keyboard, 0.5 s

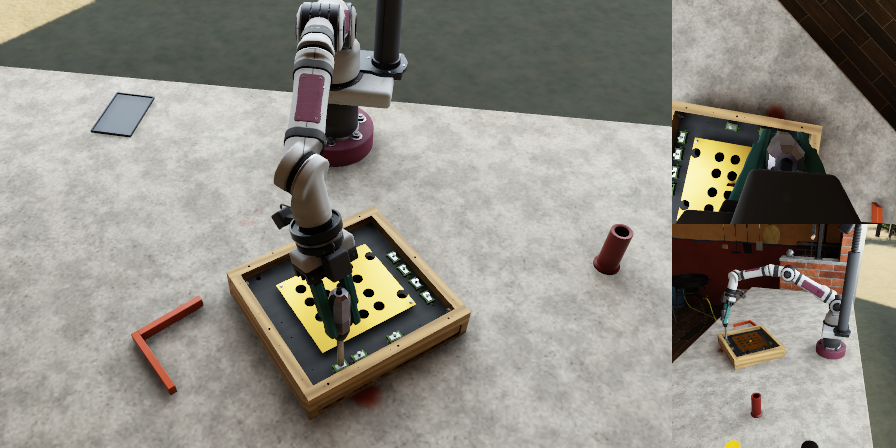R 10 789 541, 21 94 -27, -81 1 -59, 29. Camera 966, 0 73 68, 100 0 0

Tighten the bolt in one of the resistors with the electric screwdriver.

> f3 x29
